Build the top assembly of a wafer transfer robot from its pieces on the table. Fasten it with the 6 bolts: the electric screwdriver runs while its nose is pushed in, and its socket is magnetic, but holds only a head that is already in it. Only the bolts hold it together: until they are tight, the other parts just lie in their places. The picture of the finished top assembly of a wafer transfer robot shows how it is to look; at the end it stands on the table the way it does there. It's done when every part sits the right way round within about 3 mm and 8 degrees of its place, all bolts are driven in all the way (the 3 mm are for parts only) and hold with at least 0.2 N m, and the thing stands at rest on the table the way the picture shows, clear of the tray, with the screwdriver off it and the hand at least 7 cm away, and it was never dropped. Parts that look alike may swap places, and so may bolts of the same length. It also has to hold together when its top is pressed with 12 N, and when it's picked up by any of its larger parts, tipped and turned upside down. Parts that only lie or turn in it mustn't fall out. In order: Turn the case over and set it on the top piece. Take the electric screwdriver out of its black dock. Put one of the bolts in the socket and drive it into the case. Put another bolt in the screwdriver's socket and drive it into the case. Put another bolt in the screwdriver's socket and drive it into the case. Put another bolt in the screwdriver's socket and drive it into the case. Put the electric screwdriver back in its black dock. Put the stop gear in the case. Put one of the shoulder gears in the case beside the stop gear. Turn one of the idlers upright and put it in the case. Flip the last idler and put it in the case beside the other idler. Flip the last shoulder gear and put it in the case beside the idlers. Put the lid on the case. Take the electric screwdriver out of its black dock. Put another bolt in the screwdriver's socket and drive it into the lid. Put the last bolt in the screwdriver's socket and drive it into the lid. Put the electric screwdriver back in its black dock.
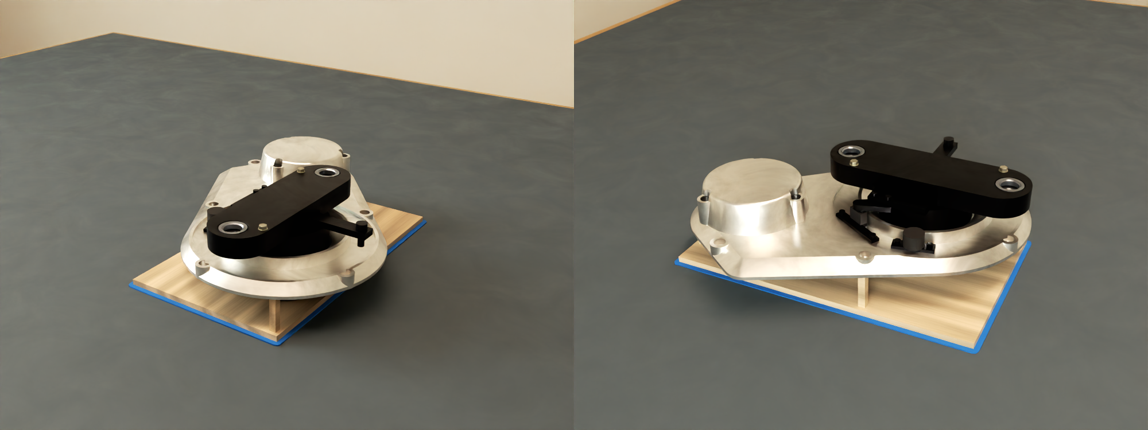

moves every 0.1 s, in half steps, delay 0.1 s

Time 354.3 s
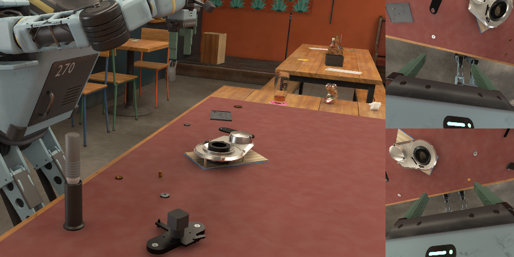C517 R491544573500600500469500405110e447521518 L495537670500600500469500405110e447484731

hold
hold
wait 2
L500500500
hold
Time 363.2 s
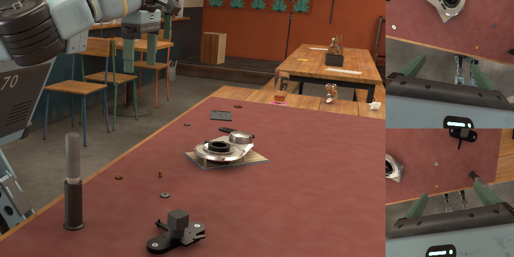C517 R470544510500600502468502405110e427522454 L474537606500600500469500405110e426484667

R496512527516506503500e494498490
R494514530520508505500e494502488
R493510537526508506500e492500485
R491516538529512509500e492508485
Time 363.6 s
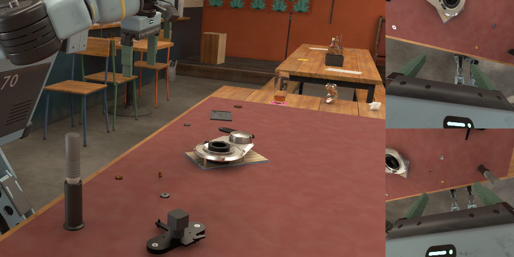C517 R469546516498599515464513408110e425521452 L474537606500600500469500405110e426484667

R490506544531516510500e490498484 Le500494500
R488512548533518514500e491504482
R490508548536522517500e490508480
R492492549540524519500e487500480
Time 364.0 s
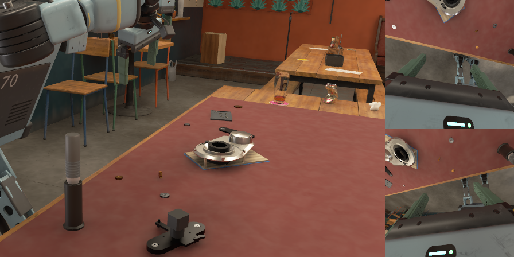C517 R466550525492592538452529417110e424522448 L474538606500600500469500405110e426484667

R493494548542528523500e486506478
R501488545543534525500e485506475
R508486539543538530500e485508477 Le500504500
R514476536544542533500e483506476
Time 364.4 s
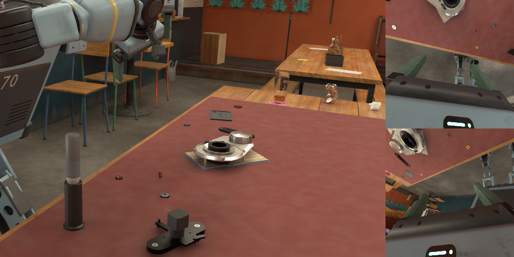C517 R465548536490575566430542442110e421523443 L474537606500600500469500405110e426484667

R524472527545546535500e481502475
R534480517543548539500e483510476
R547478503543552541500e481508475
R556480489542554542500e479506474
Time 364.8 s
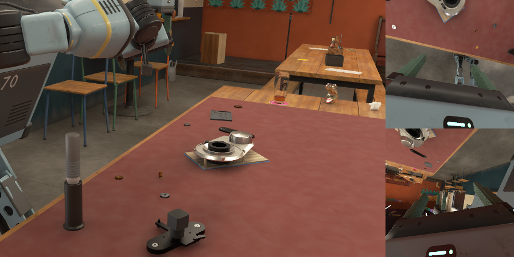C517 R470543542500547588407532483110e417524438 L474537606500600500469500405110e426484667

R562492477541556544500e481510475
R569498462541558544500e478506476
R574508449538560545500
R574520434534562545500
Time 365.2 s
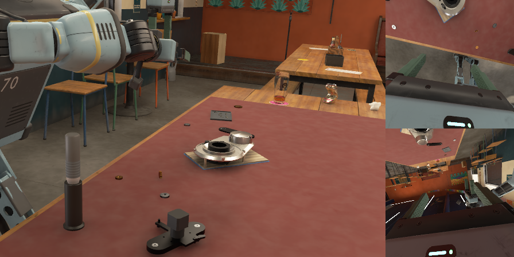C517 R484540537528523593404497529110e412525433 L474537606500600500469500405110e426484667

R569538422532560544500
R563542415530560543500
R555554409528560543500
R544560404525558541500e479500483
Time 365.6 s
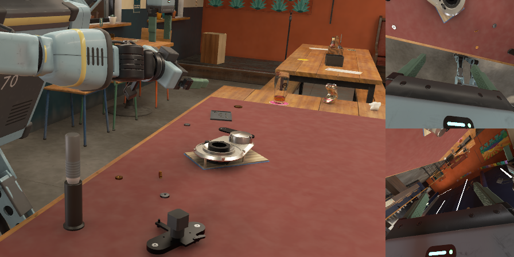C517 R499547521562517577435456562110e408527428 L474537606500600500469500405110e426483667

R532568402521554539500
R521572401517554537500
R510574407515550534500
R501566411512546530500
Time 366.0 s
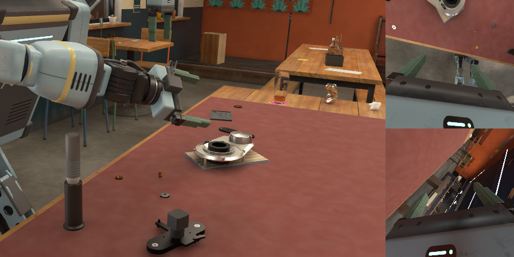C517 R507562499582528549481431570110e403528425 L474537606500600500469500405110e426483667

R493564419511542528500
R487558429508538524500
R485552439506532521500
R484542450505526518500
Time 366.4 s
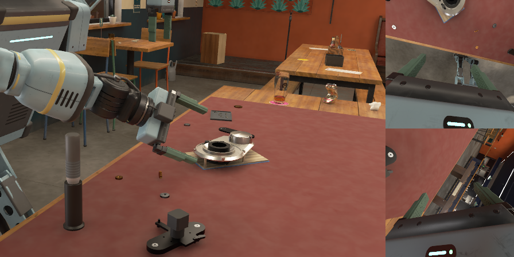C517 R506576481587543525519425564110e400528422 L474537606500600500469500405110e426483667

R484534459504522515500
R488524470502516510500
R491516482501510507500
R497508492
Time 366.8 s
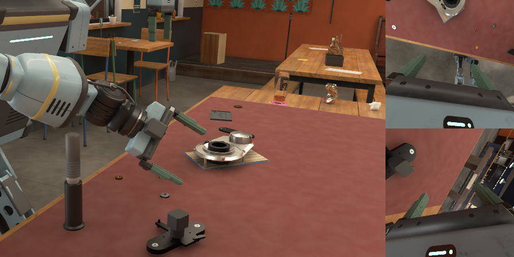C517 R503583472585552511537426557110e398529421 L474537606500600500469500405110e426483667

hold
R500500500
hold
hold
hold
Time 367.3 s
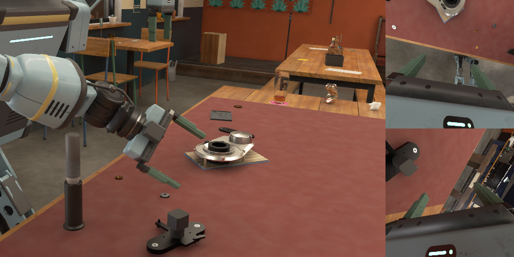C517 R502584471584553510539427556110e398529421 L474537606500600500469500405110e426483667

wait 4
R500502500502502501460
R499506502509506509460
R499512502515512519460
R497518501523520527465
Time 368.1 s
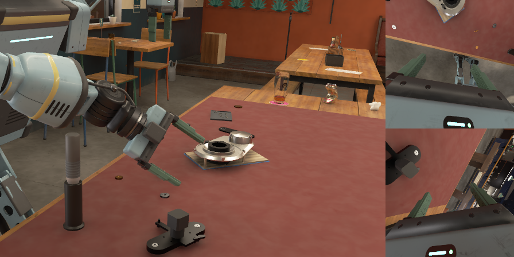C517 R502585471582556510545426551087e399528421 L474537606500600500469500405110e426483667

R495526502528528534500
R495528502531532537500
R495526502530534539500
R495526502526538539500e533484529
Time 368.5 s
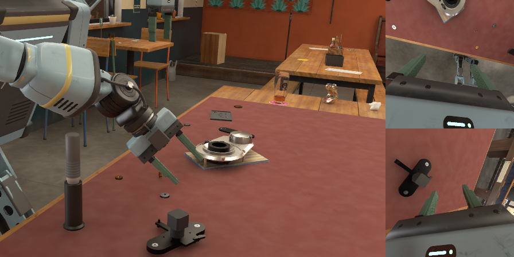C517 R501592471565576508574435519060e405523427 L474537606500600500469500405110e426483667

R494526504524540538500
R492526503522542537500
R493524501520542536500
R493526501516544536500
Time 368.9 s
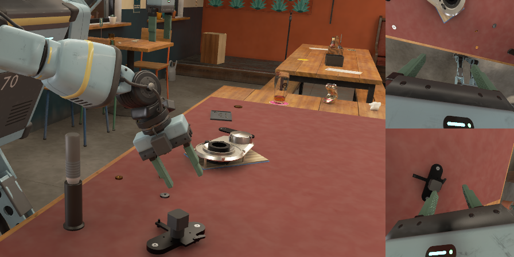C517 R500597472545589505589456487060e410523431 L474537606500600500469500405110e426484667

R495524502513546537500e538508541
R494522504509546536500
R492522503506546534500
R491522500503546535500
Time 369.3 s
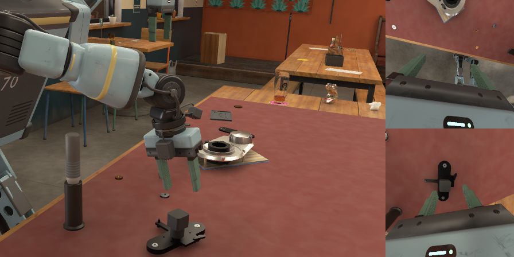C517 R498602472520598502587483453060e418525440 L474537606500600500469500405110e426484667

R491524500502544532500
R495528502498530521500
R497534501499514511500
R500530500e509514513
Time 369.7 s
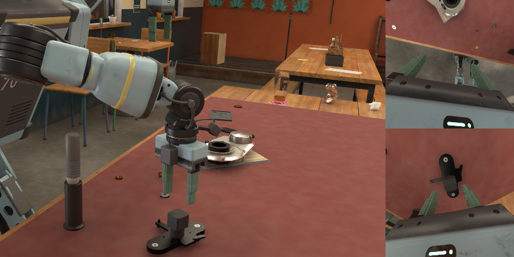C517 R497608472501600500572500431060e425531449 L474537606500600500469500405110e426484667

R501522498
R500510500498500499500
hold
hold
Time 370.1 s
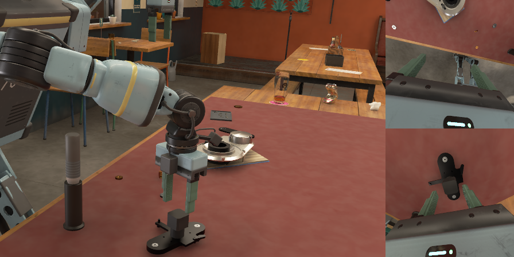C517 R497612472500600500571500430060e426533451 L474537606500600500469500405110e426484667

hold
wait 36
R501506498
R501512498
R500522500
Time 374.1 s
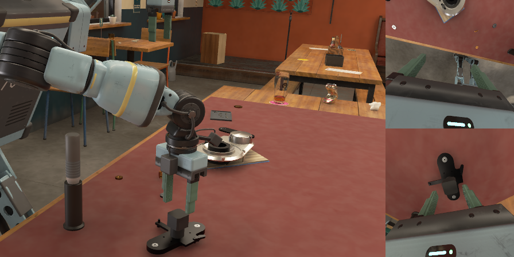C517 R497613472500600500572500430060e426534451 L474537606500600500469500405110e426484667

R501530498
R501540498
R500546500
R502540501
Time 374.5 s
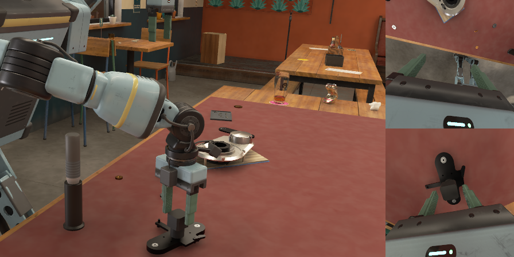C517 R497620472500600500572500430060e427538452 L474537606500600500469500405110e426484667

R502528501
R500516500
R498508499
R500502500
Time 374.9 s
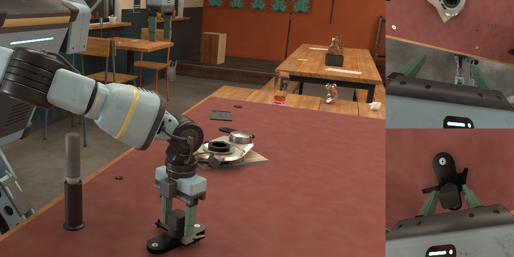C517 R497625472500600500572500430060e427542454 L474537606500600500469500405110e426484667

R500502500500500500465
hold
hold
hold
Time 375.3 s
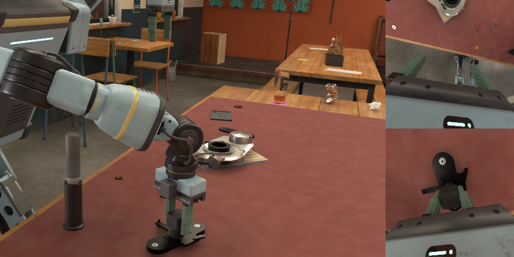C517 R497626472500600500572500430037e427543454 L474537606500600500469500405110e426484667

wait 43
L501500503
L500500504496498500500e493502505
L500500509494496499500
L499500511493496501500e487506514
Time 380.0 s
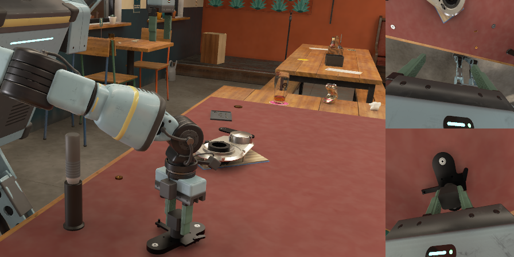C517 R497626472500600500572500430037e427543454 L474537607500600497471498404110e425485668

L500502513491494500500e484506515
L502502514489492499500e481508517
L499502515487492500500e479512521
L498502517486494502500e478516523
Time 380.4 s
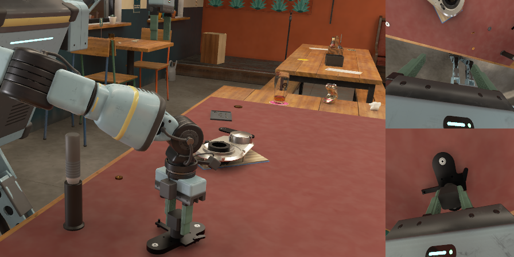C517 R497626472500600500572500430037e427543454 L474537610500600491475491404110e422486671

L500504518484492501500e477520524
L501506516480492499500e474522525
L502506514478492500500e474526527
L500508513477492502500e475530528
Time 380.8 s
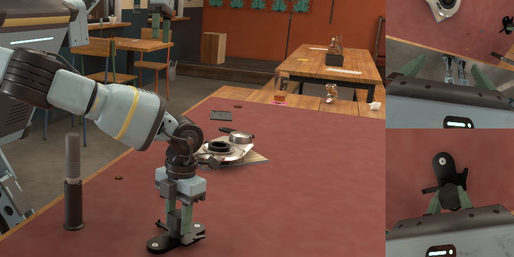C517 R497626472500600500572500430037e427543454 L474538613501597477480477405110e417490677

L501510512475492501500e475534528
L503510508473492500500e475538528
L502510505473492500500e481542526
L503510499471494499500e483544525
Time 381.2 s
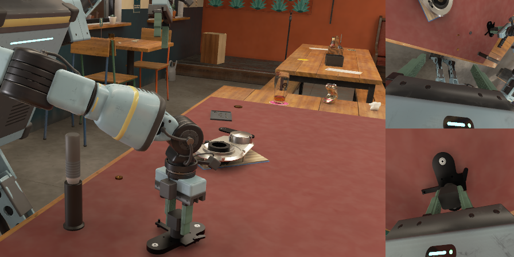C517 R497626472500600500572500430037e427543454 L474541616502591458487458410110e411498683

L504512495469496500500
L504512491469496500500
L505510485470498501500e496548518
L506510478470500501500e502550514
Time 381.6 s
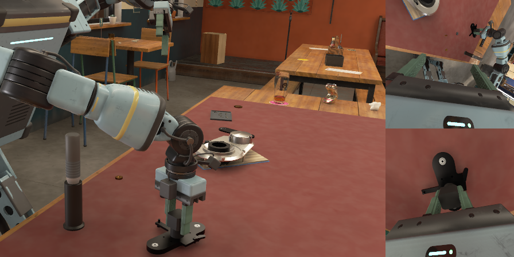C517 R497626472500600500572500430037e427543454 L475543614504578438489439422110e408508688

L509510473469500500500e506552512
Re501494503 L509508469469500500500e509550509
L508504466471502499500e514546507
L508504461473502500500e519544502
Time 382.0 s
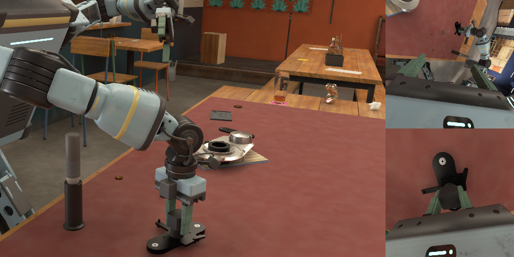C517 R497626472500600500572500430037e427542454 L477545608503562421489422438110e409519691

L508504457475504501500
L508502457477504502500e526536497
L506498456477504502500
L505496453479506501500e530530492
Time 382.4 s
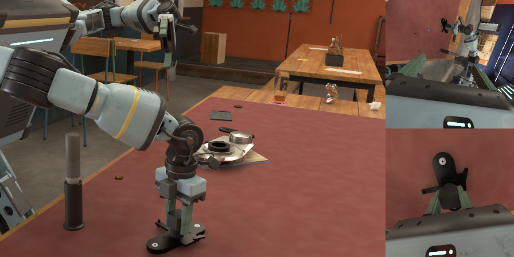C517 R497626472500600500572500430037e428542454 L479545599500546411489412455110e414528691

Re500498504 L505498453482506500500
L504496455484506501500e531520491
L503496457487504500500
R497498501 L500500458490504502500e530516488
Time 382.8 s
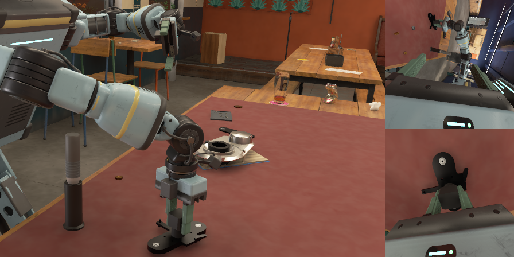C517 R497626472501600500571500430036e428542454 L480545588496534406488406467110e421532689

L500492460491504500500
L499500462493504501500e526498488
Re500502500 L499502466493504501500e523494489
L499498470
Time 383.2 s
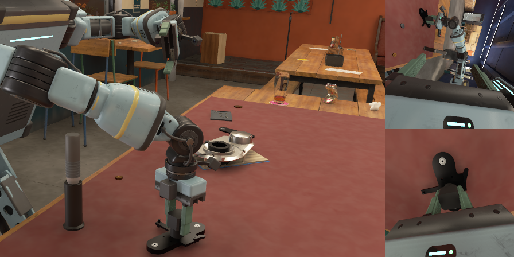C517 R498625472501600500572499430036e427541455 L480545579492527404487404474110e428535686

L498490468494504499500
L496482467e523482489
L499498475
L499502484
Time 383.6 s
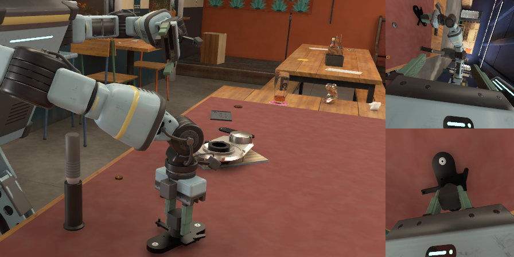C517 R497625472500600500572500430037e427542455 L479543573491525404486404477110e433533683

L499502488500502500500e510492494
Re501498494 L498498490
L499500493e506492496
Re500502491 L500502496
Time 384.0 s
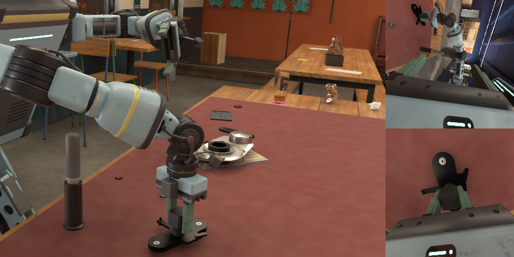C517 R497626472500600500572500430037e427541455 L479545571490525404487404476110e435533682

R502490501 Le500488500
Re501506494
Le497490501
Re501508494
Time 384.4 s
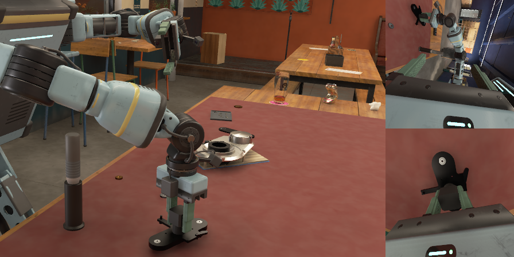C517 R496627472499600500572501430036e427542455 L479544570490525404486404476110e435533682

Le497490501
Re502506496
Le499492502
hold
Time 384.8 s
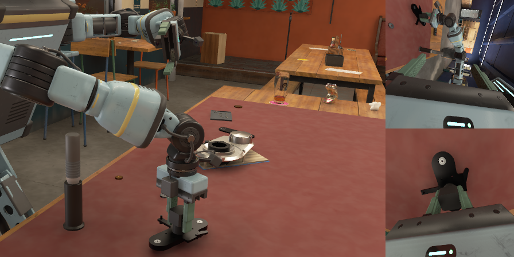C517 R497625472500600500572500430037e427541455 L480544570490525404486404477110e435532682

hold
hold
hold
hold
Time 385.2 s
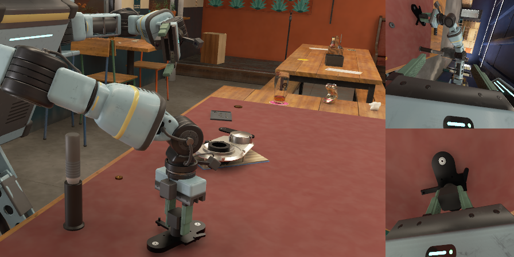C517 R497626472500600500572500430037e427542455 L480544570490525404486404477110e435532682

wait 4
R500492500
R499480502
R498466504503502499500
R497452510512508497500
